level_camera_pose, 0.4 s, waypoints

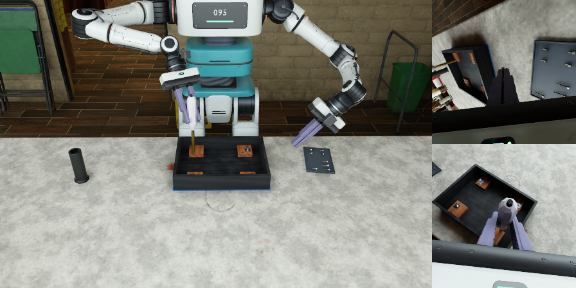R -78 615 1075, 30 76 -57, -89 0 -46, 28. L 284 717 1081, -66 75 -7, 75 66 -3, 2. Base. Camera 781, 0 56 83, 100 0 0
R480654519530576443411500454028 L571679520434575493575566497002 B500500500

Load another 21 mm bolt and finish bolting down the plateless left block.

R480656519530577443411500454000 L569678520425566492563574524000
